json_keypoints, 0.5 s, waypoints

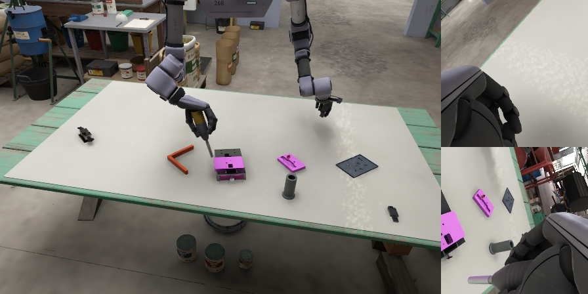R 439 -140 237, 46 22 -86, -27 96 10, 26, tips 15 25 124, 22 66 126, 5 66 125, -12 59 122, -31 61 109. L 60 453 59, 0 0 -100, 81 -58 0, 0, tips 12 -47 106, 21 -46 107, 5 -43 74, -11 -40 66, -27 -38 59. Base. Camera 1363 -162 827, -81 7 -58, 8 100 1
{"right": {"points": [383.8, -166.4, 340.7, 444.8, -162.4, 234.9, 432.3, -118.5, 239.3], "thumb": [15.4, 25.4, 124.3], "index": [22.2, 66.5, 125.8], "middle": [5.0, 66.0, 124.6], "ring": [-11.9, 59.3, 121.8], "little": [-31.0, 60.8, 109.3]}, "left": {"points": [60.0, 452.7, 178.8, 68.3, 446.9, 58.8, 52.0, 458.6, 58.8], "thumb": [11.7, -47.4, 105.7], "index": [20.8, -45.7, 107.2], "middle": [5.0, -43.4, 74.0], "ring": [-11.3, -40.2, 66.2], "little": [-27.1, -37.9, 59.2]}, "base": [0.0, 0.0, 0.000]}

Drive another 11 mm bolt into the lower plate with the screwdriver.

{"right": {"points": [383.9, -166.5, 341.7, 442.8, -155.6, 236.6, 434.3, -125.6, 239.6], "thumb": [21.1, 64.4, 108.3], "index": [20.2, 40.8, 115.0], "middle": [5.0, 53.1, 119.5], "ring": [-12.0, 59.3, 121.8], "little": [-31.6, 61.6, 109.4]}, "left": {"points": [114.8, 452.2, 176.4, 123.3, 446.3, 56.4, 106.5, 458.2, 56.4], "thumb": [13.7, -35.2, 108.6], "index": [21.8, -57.9, 109.3], "middle": [5.0, -43.5, 74.1], "ring": [-11.4, -40.1, 65.5], "little": [-27.2, -37.9, 59.3]}, "base": [0.2, 0.1, 0.000]}
